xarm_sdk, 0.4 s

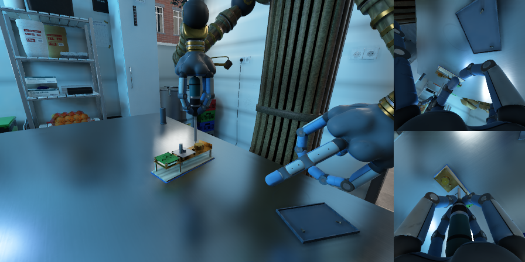R 582 23 222, 1 3 -100, 96 26 2, 24, tips 0 -21 178, 20 1 178, -2 22 178, -23 -2 178. L 515 373 136, -1 -59 -81, 9 80 -59, 8, tips 0 14 163, 146 0 158, 0 -14 163, -146 0 158. Base. Camera 945 519 345, -57 -76 -32, -80 60 1
right.set_servo_cartesian([581.8, 23.2, 221.7, 179.1, -1.6, 105.4])
right.set_gripper_position(105)
right.move_thumb(0.0, -21.4, 178.1)
right.move_index(20.4, 1.0, 177.7)
right.move_middle(-1.9, 22.5, 177.7)
right.move_ring(-23.0, -1.6, 177.7)
left.set_servo_cartesian([515.2, 372.7, 136.2, -143.9, 2.6, 175.6])
left.set_gripper_position(33)
left.move_thumb(0.0, 13.6, 162.9)
left.move_index(145.9, 0.0, 157.8)
left.move_middle(0.2, -13.6, 162.8)
left.move_ring(-145.9, 0.2, 157.5)
base.move(0.0, 0.0, 0.0)

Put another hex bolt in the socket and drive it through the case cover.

right.set_servo_cartesian([581.5, 21.1, 207.8, 179.1, -0.1, 106.4])
right.set_gripper_position(41)
right.move_thumb(1.0, 6.6, 160.1)
right.move_index(-17.4, 0.9, 148.7)
right.move_middle(-1.0, -17.5, 147.7)
right.move_ring(15.9, 0.3, 149.7)
left.set_servo_cartesian([504.4, 387.7, 133.0, -153.9, 8.6, 161.9])
left.move_index(145.4, 0.0, 158.3)
left.move_middle(0.2, -14.1, 163.1)
left.move_ring(-146.2, 0.2, 157.4)
base.move(0.0, -0.1, 0.0)
